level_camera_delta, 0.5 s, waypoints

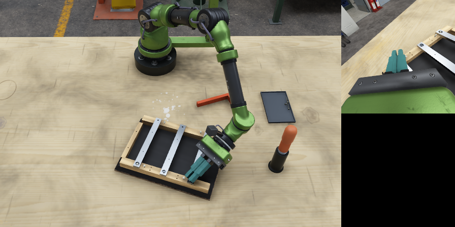R 61 911 526, -68 43 -59, -65 0 76, 5. Camera 983, 0 77 64, 100 0 0

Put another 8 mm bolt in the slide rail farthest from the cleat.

R499506500500500500495
